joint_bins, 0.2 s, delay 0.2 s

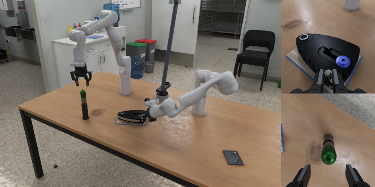R joints 8 28 9 77 -4 75 31, 562 -309 264, 0 0 -100, 50 -87 0, 58. L joints -33 75 -62 99 7 46 104, 432 83 83, -34 -77 -54, -90 43 -5, 13. Camera 1561 783 844, -77 -49 -42, -54 84 0

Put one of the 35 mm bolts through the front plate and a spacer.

128 128 128 128 128 128 128 174 127 129 127 130 129 126 130 29
